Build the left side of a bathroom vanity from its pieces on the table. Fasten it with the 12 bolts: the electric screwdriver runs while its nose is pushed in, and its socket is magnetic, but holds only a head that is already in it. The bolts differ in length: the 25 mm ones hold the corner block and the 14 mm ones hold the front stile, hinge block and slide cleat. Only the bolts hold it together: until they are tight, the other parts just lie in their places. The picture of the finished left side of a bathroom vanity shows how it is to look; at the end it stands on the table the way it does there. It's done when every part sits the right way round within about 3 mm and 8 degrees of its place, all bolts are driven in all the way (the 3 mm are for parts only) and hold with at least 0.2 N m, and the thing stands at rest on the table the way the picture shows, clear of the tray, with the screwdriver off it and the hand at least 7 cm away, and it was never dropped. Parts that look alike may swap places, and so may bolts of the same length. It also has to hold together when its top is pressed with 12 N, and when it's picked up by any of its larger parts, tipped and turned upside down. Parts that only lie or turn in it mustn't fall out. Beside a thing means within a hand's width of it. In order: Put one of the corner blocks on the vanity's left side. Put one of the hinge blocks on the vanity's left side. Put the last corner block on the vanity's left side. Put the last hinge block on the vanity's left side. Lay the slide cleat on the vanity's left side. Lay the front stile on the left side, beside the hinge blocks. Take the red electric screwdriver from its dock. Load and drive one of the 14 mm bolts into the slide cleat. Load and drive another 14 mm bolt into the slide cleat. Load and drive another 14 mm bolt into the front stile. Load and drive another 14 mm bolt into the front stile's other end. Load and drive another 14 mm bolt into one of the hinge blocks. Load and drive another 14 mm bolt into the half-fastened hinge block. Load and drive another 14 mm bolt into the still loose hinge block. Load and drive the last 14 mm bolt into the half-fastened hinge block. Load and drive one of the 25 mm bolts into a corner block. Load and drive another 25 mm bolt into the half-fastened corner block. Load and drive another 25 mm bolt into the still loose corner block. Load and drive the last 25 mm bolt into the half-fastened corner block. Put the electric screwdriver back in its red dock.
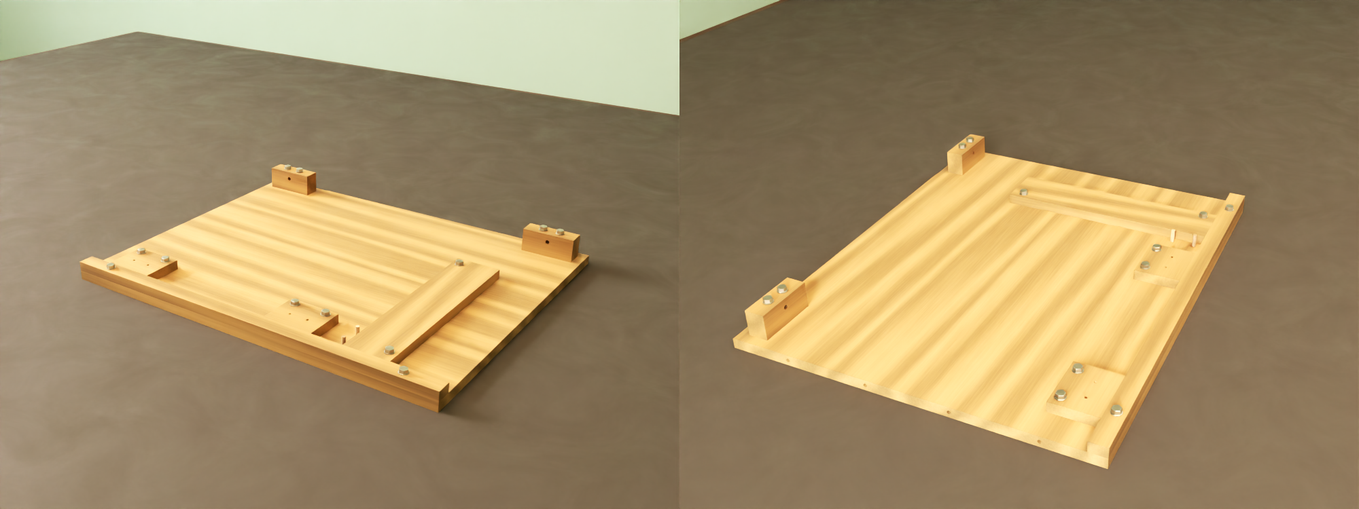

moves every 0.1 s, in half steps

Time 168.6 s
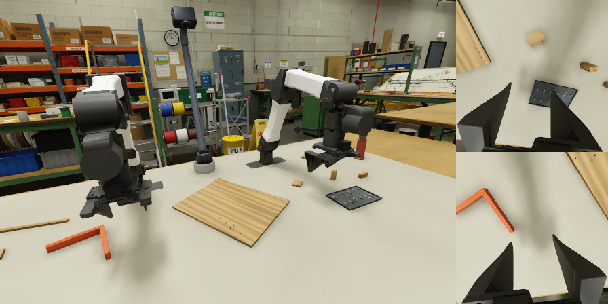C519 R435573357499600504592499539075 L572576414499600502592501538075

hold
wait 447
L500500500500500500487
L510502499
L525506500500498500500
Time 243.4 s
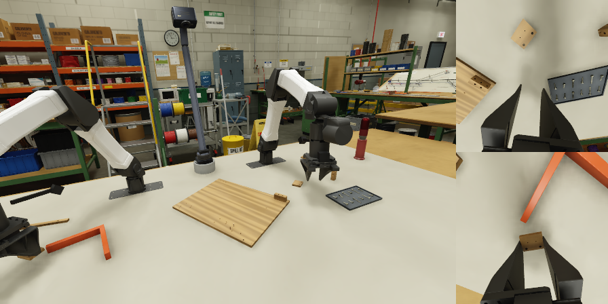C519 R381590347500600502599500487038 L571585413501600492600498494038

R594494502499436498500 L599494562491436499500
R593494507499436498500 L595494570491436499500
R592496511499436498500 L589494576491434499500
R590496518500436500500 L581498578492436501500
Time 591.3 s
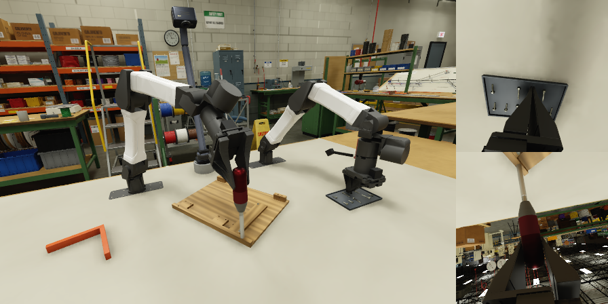C519 R504558354540559430586502551035 L601599413499600500596501527001

R496468476506500479500
R492470469511500475500
R487476462516502473500
R486486458520502472500
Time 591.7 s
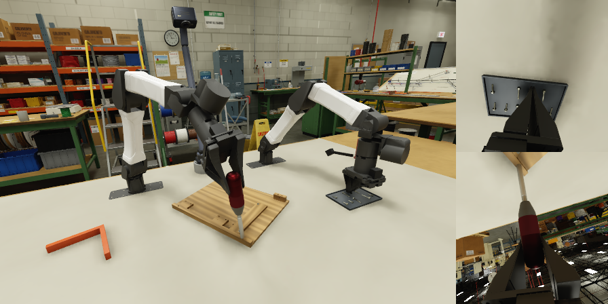C519 R500559349546563437586488550035 L601599413499600500596501527001

R484490457522502472500
R484492457523502469500
R483494455523502469500
R485492454521500468500
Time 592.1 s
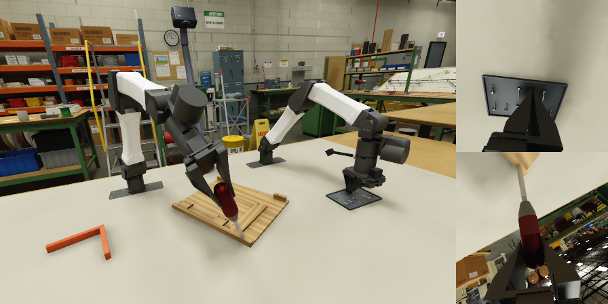C519 R495562343555566449583466545035 L601599413499600500596501527001

R489488455517500469500
R495482460513498470500
R501474464509498472500
R506466468506498473500
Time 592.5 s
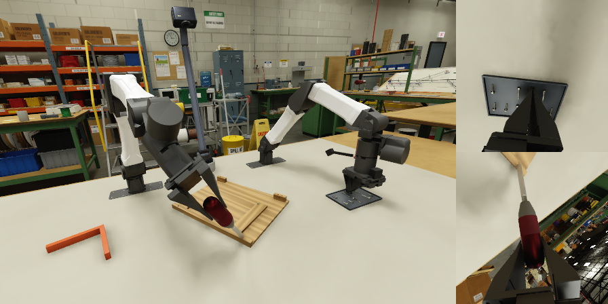C519 R492565338563566459577450539035 L601599413499600500596501527001

R509458472501498472500
R515452474499498473500
R517446475497498472500
R518448477497496473500
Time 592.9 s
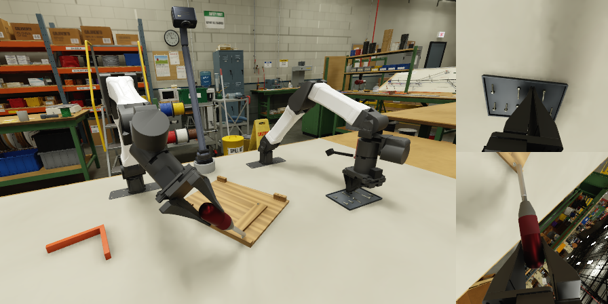C519 R491566336568563464573441535035 L601599413499600500596501527001

R516450480494496477500
hold
R515454487491498484500
hold
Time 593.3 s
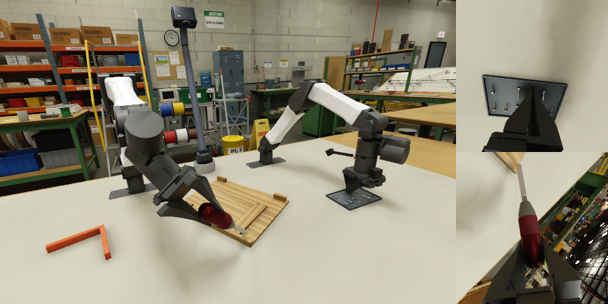C519 R491565335571562465571438535035 L601599413499600501596501527001

hold
hold
R515458489
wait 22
R516452491 L500500500
R518444496 L499486496499500498500
R526432502489494487500 L493474492495502497500
R540418514487492487500 L482466483490506495500
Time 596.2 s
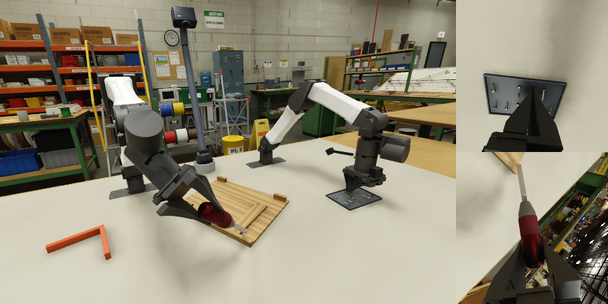C519 R491564336571562466571438535035 L600597413499600500596501526001

R563404532487488485500 L463460470482510491500
R580402551486484484500 L440460459475516489500
R588402568486480484500 L419464453466522488500
R587404576486478484500 L403470450462526487500
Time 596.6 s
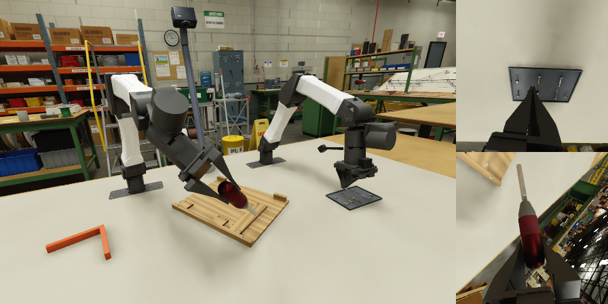C519 R502556345574561471567439542035 L590590406505599485599498516001

R584406582488480483500 L393476458460526488500
R584408586489480485500 L387478466459528491500
R578412588491480484500 L384480482458528493500
R571412586490482482500 L384480492456530496500
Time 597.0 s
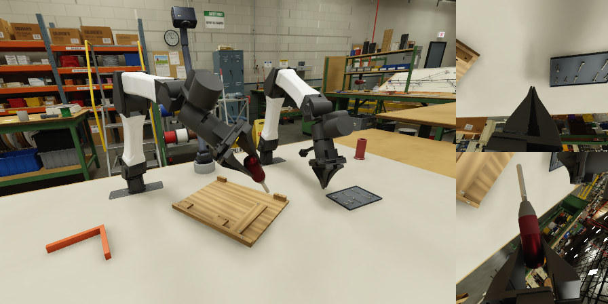C519 R515550362577561480561440551035 L569586398506590458600493499001

R561424575492484482500 L384484505455530498500
R550434561492488482500 L385484515456530500500
R538442544492492482500 L390486524458530501500
R527448525 L396488529461530503500
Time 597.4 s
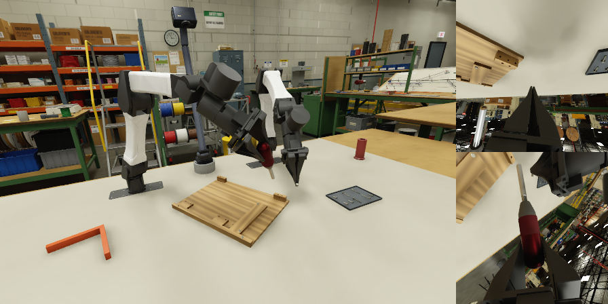C519 R523547374579560485556439556035 L548583400495574433598489481001

R519450513 L410490528466526505500
R516448503494498483500 L434490522476518504500
L456490515484512503500
L476490504
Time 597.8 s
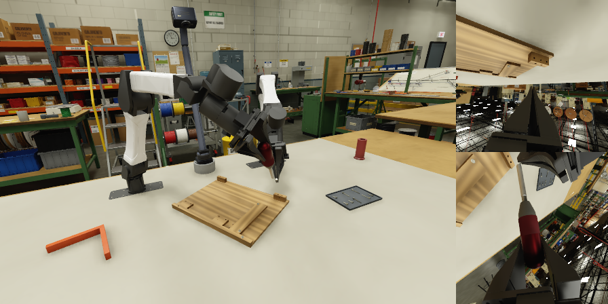C519 R523548376579560486556440556035 L534580404484561422595487471001

L489494499498502501500
hold
hold
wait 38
L497492499
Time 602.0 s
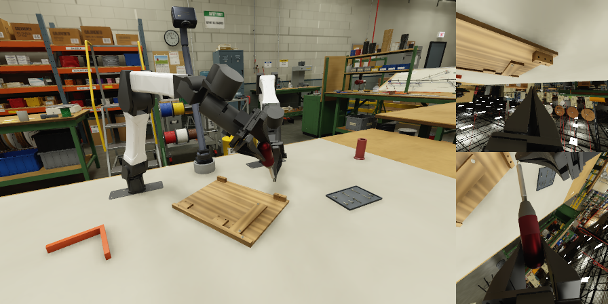C519 R523548376579560486556440556035 L533580404484560422594487470001

L496488499
L495486497
L496488495
L498490494
